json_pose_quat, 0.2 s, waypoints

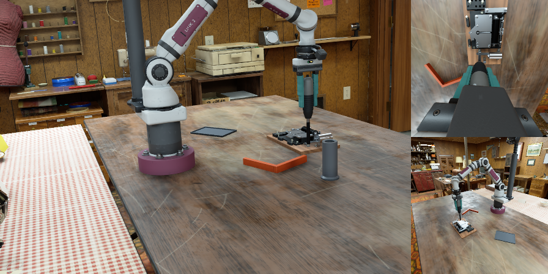R 445 -66 151, -1 -1 -100, 99 -10 0, 32. Camera -315 -1402 450, 29 92 -25, 95 -32 -7
{"arm": {"position": [0.445, -0.066, 0.151], "rotation": [0.001, 0.742, 0.670, -0.005], "gripper": 0.032}}

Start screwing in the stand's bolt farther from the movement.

{"arm": {"position": [0.446, -0.066, 0.149], "rotation": [0.005, 0.742, 0.670, -0.004], "gripper": 0.000}}
